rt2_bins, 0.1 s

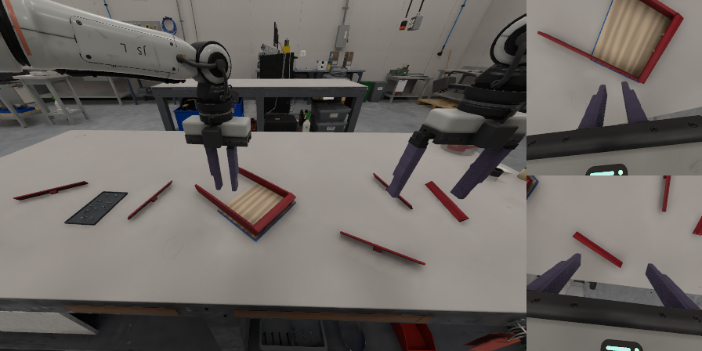R 461 -339 187, 0 0 -100, 0 -100 0, 128. L 507 108 156, 0 0 -100, -9 -100 0, 30. Base. Camera 158 3 431, 82 3 -57, 4 -100 0

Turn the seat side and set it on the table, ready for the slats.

0 128 128 128 128 128 128 0 130 127 121 128 128 155 195 128 128 128
